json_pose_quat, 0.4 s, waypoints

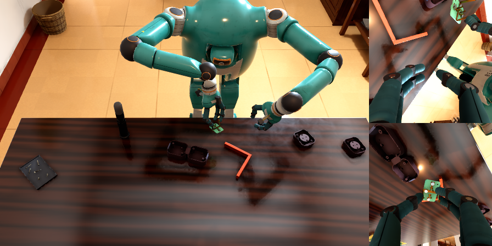R 486 -55 931, 22 19 -96, -73 68 -4, 25, tips 0 -22 145, 12 17 145, -12 23 147. L 486 120 937, -37 -32 -87, -68 -55 49, 22, tips 0 20 146, 12 -19 147, -12 -19 147. Base. Camera 1326 -189 1935, -64 1 -77, 0 100 1
{"right": {"position": [0.486, -0.055, 0.931], "rotation": [0.142, -0.400, 0.905, 0.041], "gripper": 0.025, "thumb": [0.000, -0.022, 0.145], "index": [0.012, 0.017, 0.145], "middle": [-0.012, 0.023, 0.147]}, "left": {"position": [0.486, 0.120, 0.937], "rotation": [0.233, 0.874, -0.415, -0.104], "gripper": 0.022, "thumb": [0.000, 0.020, 0.146], "index": [0.012, -0.019, 0.147], "middle": [-0.012, -0.019, 0.147]}, "base": [0.000, 0.000, 0.000]}

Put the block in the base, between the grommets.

{"right": {"position": [0.529, -0.096, 0.909], "rotation": [0.073, -0.190, 0.978, 0.035], "gripper": 0.010, "thumb": [0.000, -0.018, 0.144], "index": [0.012, 0.018, 0.145], "middle": [-0.012, 0.016, 0.145]}, "left": {"position": [0.442, 0.188, 0.917], "rotation": [0.043, 0.901, -0.431, -0.020], "gripper": 0.021}}
